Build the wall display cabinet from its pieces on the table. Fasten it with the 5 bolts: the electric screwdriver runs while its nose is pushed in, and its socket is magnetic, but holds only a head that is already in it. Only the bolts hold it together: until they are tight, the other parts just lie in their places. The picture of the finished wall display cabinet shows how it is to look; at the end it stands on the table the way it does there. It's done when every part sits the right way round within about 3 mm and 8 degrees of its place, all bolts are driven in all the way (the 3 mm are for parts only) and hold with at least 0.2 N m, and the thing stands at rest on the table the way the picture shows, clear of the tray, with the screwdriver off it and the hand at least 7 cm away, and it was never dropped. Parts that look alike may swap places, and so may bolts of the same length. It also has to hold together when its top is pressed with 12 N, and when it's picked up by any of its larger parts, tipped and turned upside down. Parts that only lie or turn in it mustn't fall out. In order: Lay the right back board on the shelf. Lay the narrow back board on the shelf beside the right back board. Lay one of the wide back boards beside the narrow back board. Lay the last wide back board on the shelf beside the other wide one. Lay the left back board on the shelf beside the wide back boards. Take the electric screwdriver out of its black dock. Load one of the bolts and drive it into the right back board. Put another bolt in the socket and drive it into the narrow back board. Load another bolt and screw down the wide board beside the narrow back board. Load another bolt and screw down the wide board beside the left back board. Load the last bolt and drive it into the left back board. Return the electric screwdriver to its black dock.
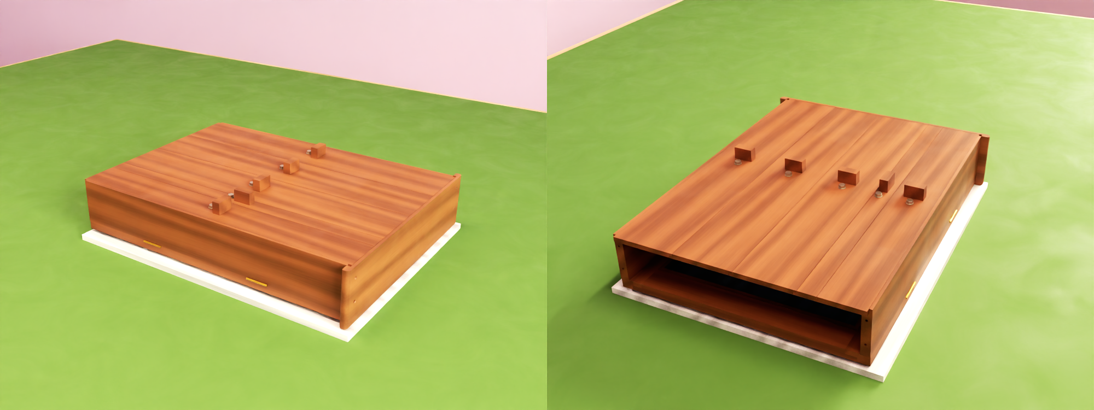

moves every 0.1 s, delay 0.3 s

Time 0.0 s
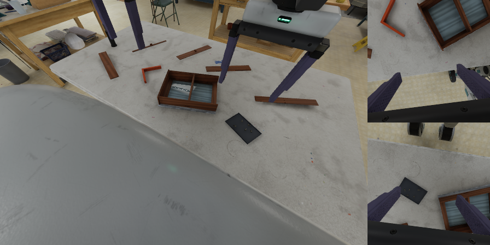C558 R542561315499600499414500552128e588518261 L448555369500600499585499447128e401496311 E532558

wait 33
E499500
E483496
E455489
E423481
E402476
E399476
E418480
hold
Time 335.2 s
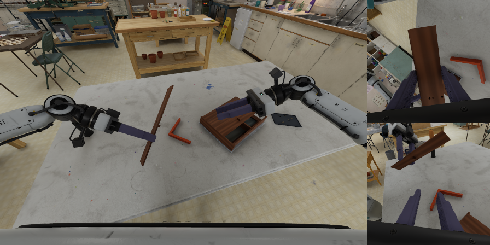C550 R532589335409541500510522597037e621564266 L473596313585552501456571555055e369549256 E500550

R485484488508498516500 L535473499480496480500
R488488491506499512500 L527477499483498484500
R491492494504500508500 L519484499488499488500
R495495495503500505500 L512490500492499492500e506507505
R498497497501499502497 L506494500
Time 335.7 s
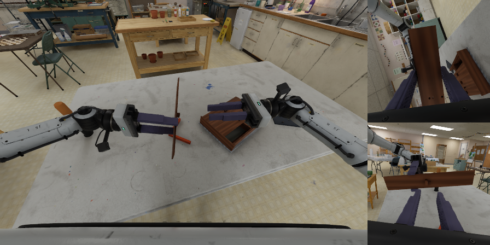C550 R521579326400507500500504600037e620574259 L495580313599513501487598514055e374560262 E500550

hold
R499500500500500500500
R500501500500500500507
R500501500500500500500
hold
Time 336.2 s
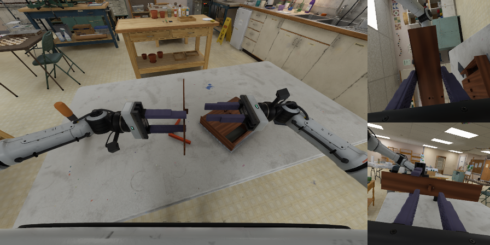C550 R518576324400499499499500600042e618577257 L501575313600501502499600500055e377564264 E500550

R500500500
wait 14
R498500500500500500491
R493499500
R486499500500500501485
R477499501
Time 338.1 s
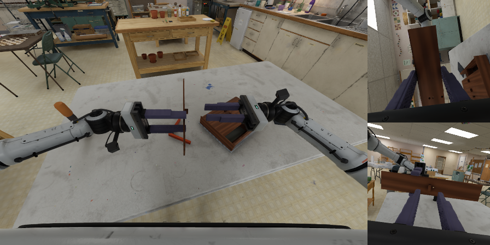C550 R518576324400499500500499600039e618577257 L500575313600501501499600500055e377563264 E500550

R473499501501499501500
R475499501
R480500501
R485499500 L500500500
R489499500
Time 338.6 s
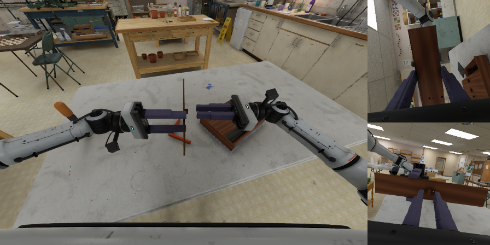C550 R509576324400497499499499600024e614580261 L500575313600501501499600500055e377563264 E500550

R493500500
R496501500
R498501500e501499501
hold
hold
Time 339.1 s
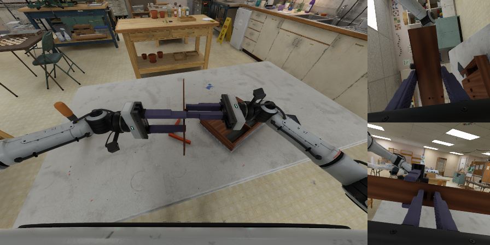C550 R501576324400497499499498600024e611582264 L500575313600501501499600500055e377563264 E500550

R501499500500500501476
hold
hold
hold
hold
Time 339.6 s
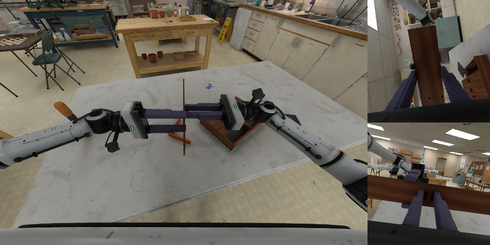C550 R501576324400497499499499600024e611581264 L500574313600501501499600500055e377563264 E500550

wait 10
L500500500500500500525
hold
hold
hold
hold
hold
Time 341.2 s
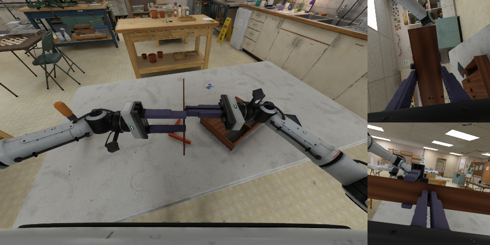C550 R501576324400496499499499600007e611582264 L500575313600501501499600500055e377563264 E500550

L500500500
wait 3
L499500500
L498501500
L491501500
L481500501
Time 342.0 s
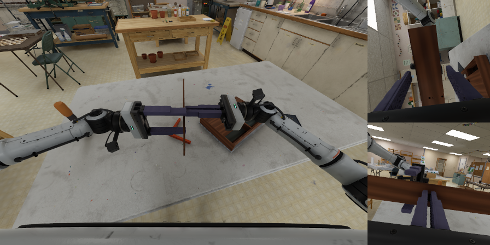C550 R501576324400496499499499600007e611582264 L500575313600501501499600500080e377563264 E500550

R499500500 L476500501
L477500500
L484500500
hold
hold
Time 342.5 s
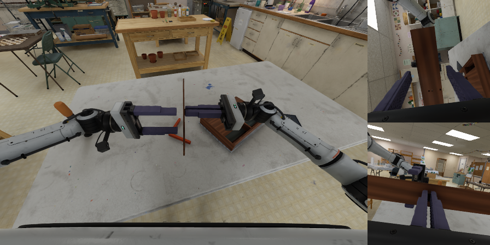C550 R500576324400496499499499600007e611582264 L492575313600501501499600500080e374562261 E500550

hold
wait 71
R502501501500500499500 L499500500
R504501504499500497500 L496500499
R509503509496500494500 L493500500
R516505514494501490500 L490500500500500501500
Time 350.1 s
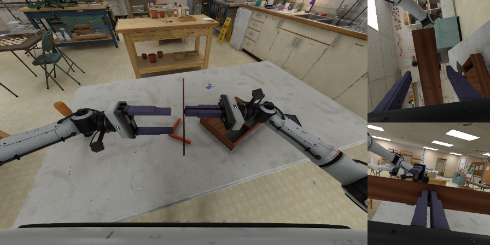C550 R500576324400496499499499600007e611582264 L489575313600501501499600500080e373561259 E500550

R523507520492501486500 L488501501500500503500
R529508526490501483500 L486502502500500507500
R533510530489502480500 L485503503500500511500
R536510534488504478500 L486504503500500514500
R538509535488506477500 L489504504500500516500
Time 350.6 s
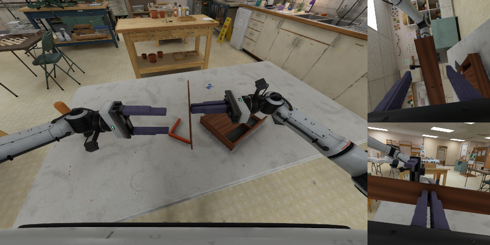C550 R507578331401511499500507600007e614574268 L485575313600503501497600500080e371559256 E500550

R537509532489506477500 L493505505500501519500
R537511529490507478500 L495505505500501522500
R540515528490508477500 L496505506500500524500
R542519522491509477500 L496504506500500525500
R542522514492509477500 L495504506500500526500
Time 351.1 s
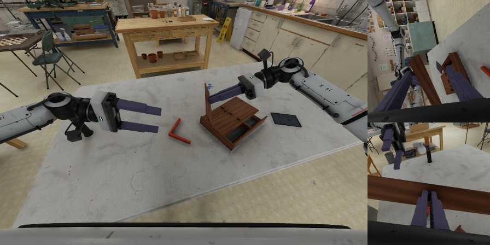C550 R527583348413549499514527595007e612557280 L479577315595530501470595500080e369549256 E500550

R542526505492510477500 L494505507500499526500
R543531498493511477500 L493505507500499525500
R544534493494511477500 L493504506500500524500e520474527
R544533491495512478500 L493502505500500524500
R543532491496512479500 L493501506501500524500
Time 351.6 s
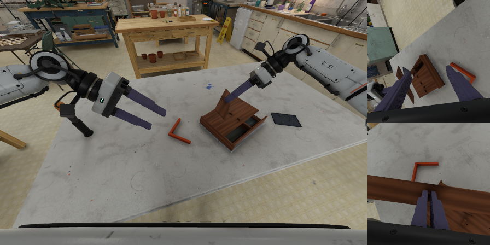C550 R549593358441581500542531585007e608546286 L477579318572570501430572500080e373538267 E500550

R542533491497512479500 L493502506500500524500
R538532492497511480500 L493501506500500523500
R531528493498509484500 L494501505500500521500
R522524494499506488500 L495500504500500519500
R515519496500504492500 L495499503501500515500
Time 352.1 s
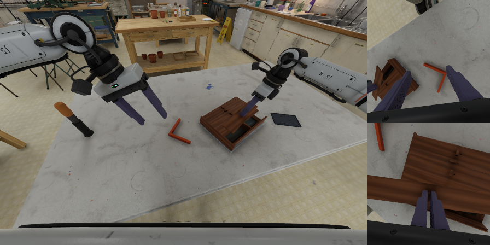C550 R573612353479598502570514570007e612545283 L473581322534594501406534500080e386525282 E500550

R508513498500502496500e500500500 L496499502501500510500
R503507500 L497500501500500506500
R500503501 L499500501500500503500
hold
hold
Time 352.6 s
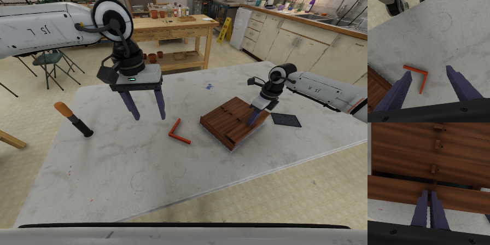C550 R584624351499600501579500562007e612547282 L471581324503600501400503500080e400517290 E500550

hold
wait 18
R499502501
R499504502
R498507504501501500500
R497508505
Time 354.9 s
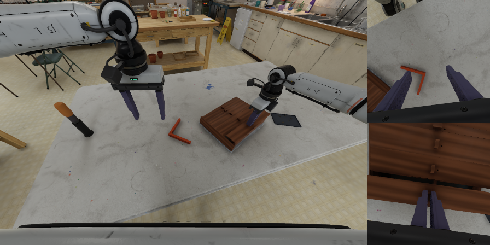C550 R584625351499600501579500562007e612547282 L470581324500600501400500500080e402517291 E500550

R497507503
R499504502
R500503501
R501503499
R501502498
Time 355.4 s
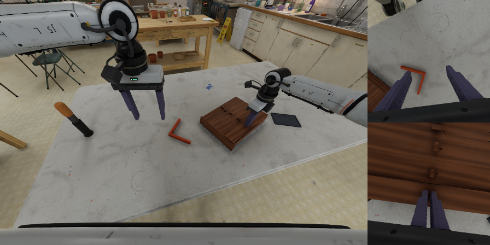C550 R583628353499600502579500561007e611548284 L470581324500600501400500500080e402517291 E500550

R501501497
R500502497
R500502498
hold
R500503499
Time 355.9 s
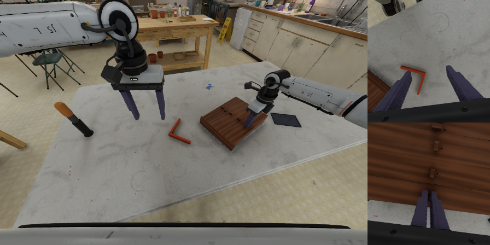C550 R583629352499600502579500561007e611549283 L470581324500600501400500500080e402517291 E500550

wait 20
R500502499499500500514
R500502499499500500512
hold
hold
hold
